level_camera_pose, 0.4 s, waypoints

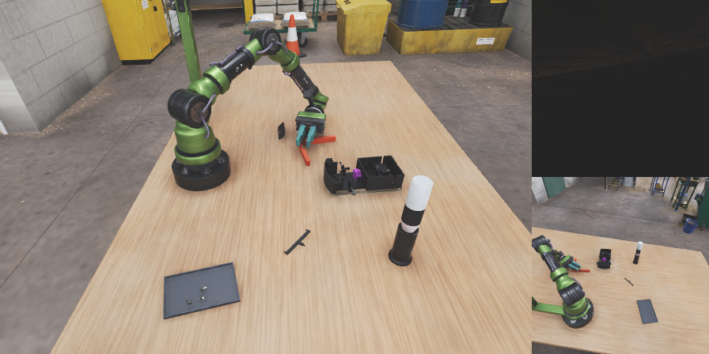R 93 542 908, -33 21 -92, 94 0 -34, 22. Camera 579, -3 60 80, 100 5 0
R523636477467521408594500466022

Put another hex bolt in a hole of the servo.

hold
